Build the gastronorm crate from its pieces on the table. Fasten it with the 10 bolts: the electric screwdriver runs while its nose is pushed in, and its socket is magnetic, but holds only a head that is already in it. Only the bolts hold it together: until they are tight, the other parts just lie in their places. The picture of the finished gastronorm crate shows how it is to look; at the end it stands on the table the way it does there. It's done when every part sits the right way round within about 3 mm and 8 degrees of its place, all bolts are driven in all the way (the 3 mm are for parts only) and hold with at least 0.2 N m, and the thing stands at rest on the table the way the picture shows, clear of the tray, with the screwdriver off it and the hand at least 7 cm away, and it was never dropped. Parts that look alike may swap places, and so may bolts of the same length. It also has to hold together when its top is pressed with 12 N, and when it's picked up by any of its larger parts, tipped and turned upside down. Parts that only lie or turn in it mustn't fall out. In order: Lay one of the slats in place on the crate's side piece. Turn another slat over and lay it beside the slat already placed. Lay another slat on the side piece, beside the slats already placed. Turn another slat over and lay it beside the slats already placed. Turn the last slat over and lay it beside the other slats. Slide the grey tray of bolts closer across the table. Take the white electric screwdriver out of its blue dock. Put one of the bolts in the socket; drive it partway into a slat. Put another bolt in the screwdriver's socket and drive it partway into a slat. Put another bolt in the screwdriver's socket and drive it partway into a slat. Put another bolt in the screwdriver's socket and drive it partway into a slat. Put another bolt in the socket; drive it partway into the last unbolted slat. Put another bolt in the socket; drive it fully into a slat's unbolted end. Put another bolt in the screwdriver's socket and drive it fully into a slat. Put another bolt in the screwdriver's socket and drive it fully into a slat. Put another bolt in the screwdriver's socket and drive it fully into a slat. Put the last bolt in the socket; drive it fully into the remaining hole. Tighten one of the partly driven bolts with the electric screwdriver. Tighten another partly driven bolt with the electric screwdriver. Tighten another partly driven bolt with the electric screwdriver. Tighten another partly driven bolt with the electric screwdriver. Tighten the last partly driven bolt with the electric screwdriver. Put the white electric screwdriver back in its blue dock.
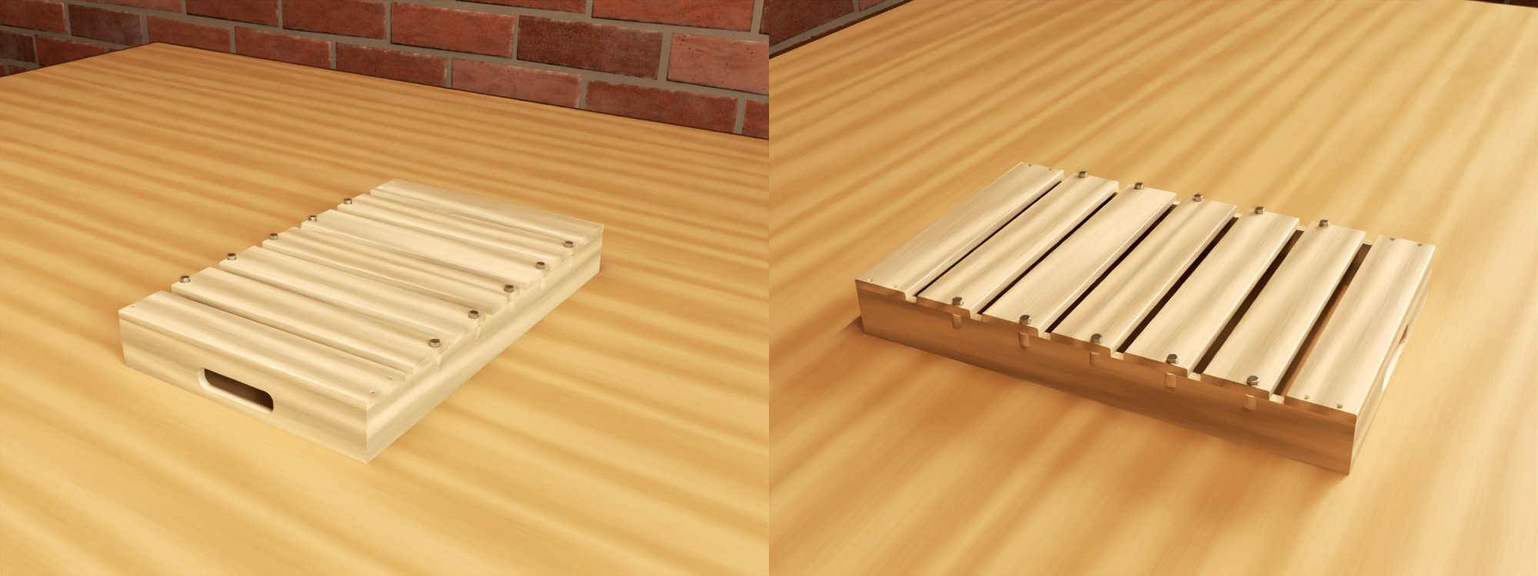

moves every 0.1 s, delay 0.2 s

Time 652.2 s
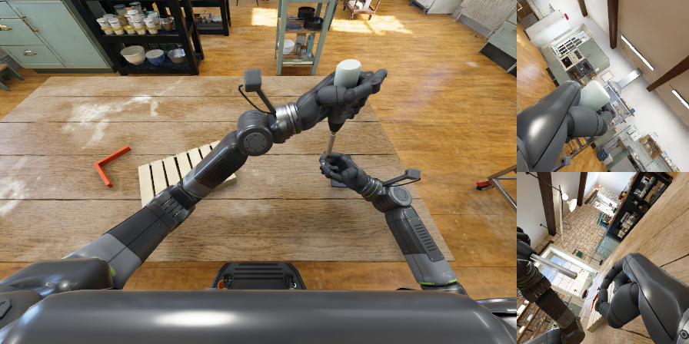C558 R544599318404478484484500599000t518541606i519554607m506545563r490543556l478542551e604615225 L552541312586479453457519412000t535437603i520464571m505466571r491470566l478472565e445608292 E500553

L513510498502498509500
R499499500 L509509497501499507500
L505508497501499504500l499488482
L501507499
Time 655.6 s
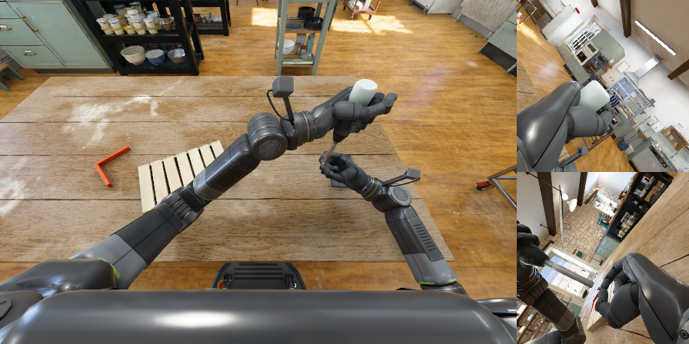C558 R544599319404478484484500599000t518541606i519554607m506545563r490543556l478542551e604615225 L559550311589492456457514411000t535437603i520464571m505466571r491470566l479472565e448609291 E500553

L498503499
L499503500l500487482
L499501500
L498501500
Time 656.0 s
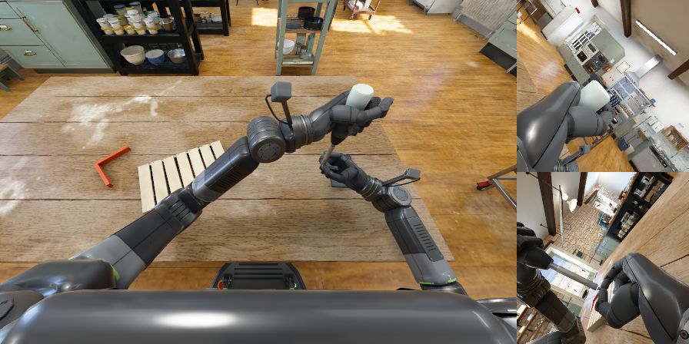C558 R544599319404478484484500599000t518541606i519554607m506545563r490543556l478542551e604615225 L559552311589492456457514411000t535437603i520464571m505466571r491470566l479472565e447609290 E500553

Lm500490485
L498499500501500501500
L499498500l499488482
hold
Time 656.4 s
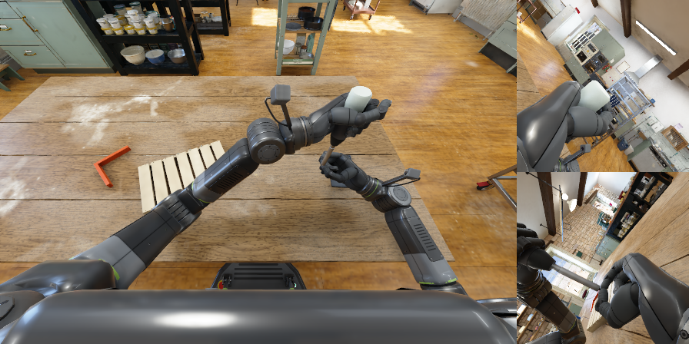C558 R544599318404478484484500599000t518541606i519554607m506545563r490543556l478542551e604615225 L558553311589492456457514411000t535437603i520464571m505466571r491470566l479471565e447610290 E500553

L499496499
L499493499
L498490499
L498488499l498488482
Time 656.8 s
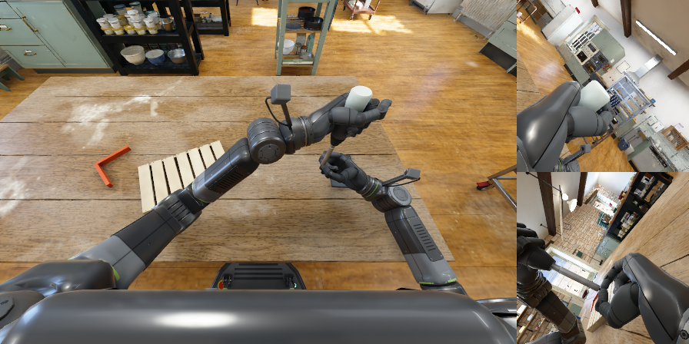C558 R544599319404478484484500599000t518541606i519554607m506545563r490543556l478542551e604615225 L559552311589492456457514411000t535437603i520464571m505466571r491470566l479471565e448610290 E500553

L499489499
Rt501504498i501496499 L500492500
Lr498486489
Lm500490484
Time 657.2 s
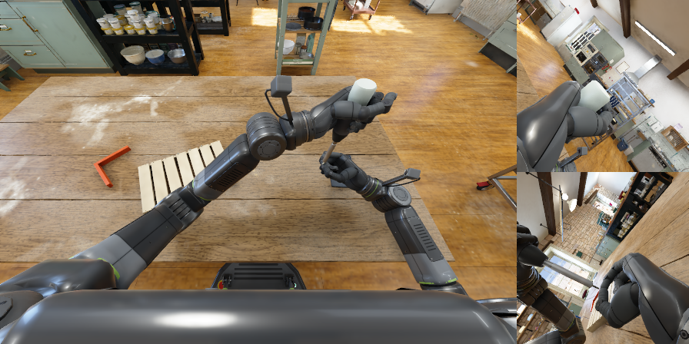C558 R544599319404478484484500599000t518542605i519552606m506545563r490543556l478542551e604615225 L559549311589492455457514411000t535437603i520464571m505466571r491470566l478472565e449608291 E500553

Rt500505497i500496498
Ri500496498 Ll499488482
Rt501506497 L499499499
hold
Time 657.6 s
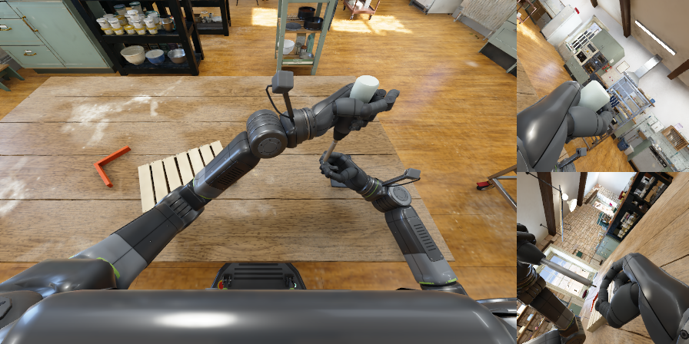C558 R544599319404478484484500599000t518542606i519552607m506545563r490543556l478542551e604615225 L559548311589493456457514411000t535437603i520464571m505466571r491470566l478472565e449608291 E500553

hold
hold
Ri501495498 Lr498486488
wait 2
Ri501495497
hold
Ll500488482
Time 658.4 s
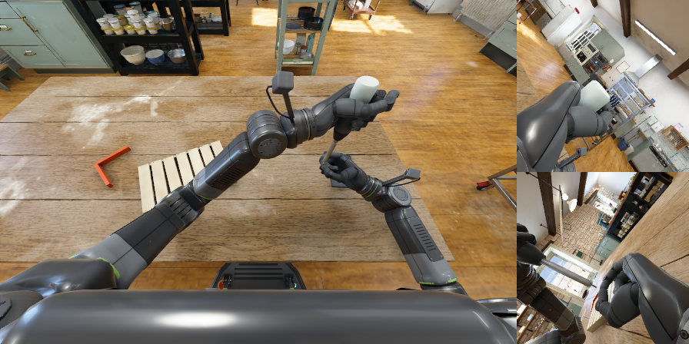C558 R544599319404478484484500599000t518542606i519551607m506545563r490543556l478542551e604615225 L559548311589493456457514411000t535437603i520464571m505466571r491470566l479472565e449608291 E500553

hold
hold
Lr499486488
hold
Lm500489485
hold
hold
Ll499488482
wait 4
